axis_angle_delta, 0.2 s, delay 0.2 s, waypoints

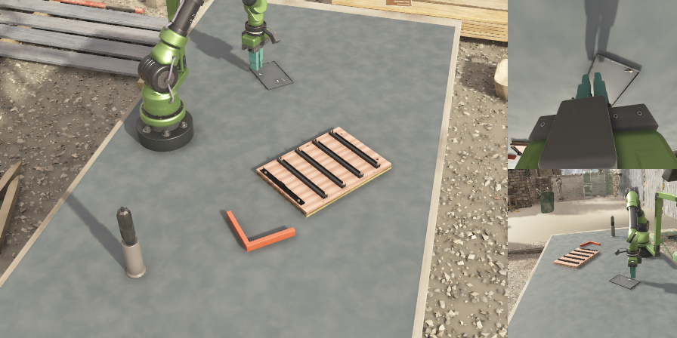R 168 386 37, 0 -1 -100, 28 96 -1, 10. Camera 716 -1380 1203, -23 71 -66, 96 29 -2

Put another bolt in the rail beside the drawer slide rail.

position: 0.4 -0.2 -0.1; rotation: 0.67 -0.10 -0.73 0.5
